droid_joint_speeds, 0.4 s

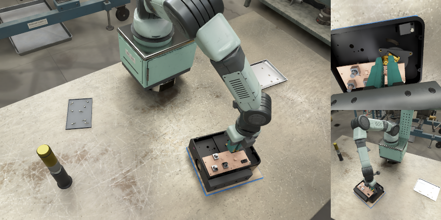R joints 24 59 36 100 130 -40 -124, 491 -9 87, -2 2 -100, 26 96 1, 13. Camera 662 -489 829, -46 40 -80, 57 82 8

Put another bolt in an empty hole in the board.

[0.00, 0.01, 0.00, -0.01, 0.00, 0.00, 0.00, 1.00]
